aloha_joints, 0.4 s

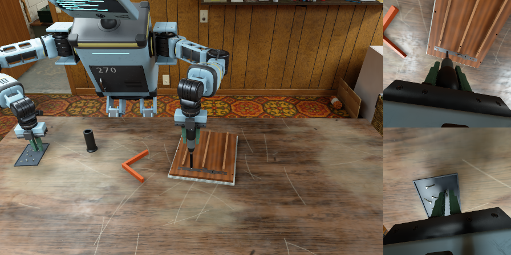R joints 120 57 -113 110 -98 69 -133, 464 -303 775, 0 1 -100, -12 99 1, 12. L joints 120 48 -86 74 -91 94 -160, 603 374 927, 0 0 -100, 9 100 0, 36. Torso joints 378. Base. Camera 1488 387 1587, -83 -1 -56, -1 100 0
[2.090, 0.839, -1.502, 1.290, -1.590, 1.641, -2.784, 0.33, 2.087, 1.001, -1.971, 1.919, -1.703, 1.200, -2.327, 0.11, 0.378, 0.000, 0.000, 0.000]

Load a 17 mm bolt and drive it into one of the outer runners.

[2.086, 0.839, -1.502, 1.289, -1.591, 1.638, -2.786, 0.00, 2.085, 1.001, -1.971, 1.917, -1.704, 1.197, -2.328, 0.10, 0.378, 0.000, 0.000, 0.000]
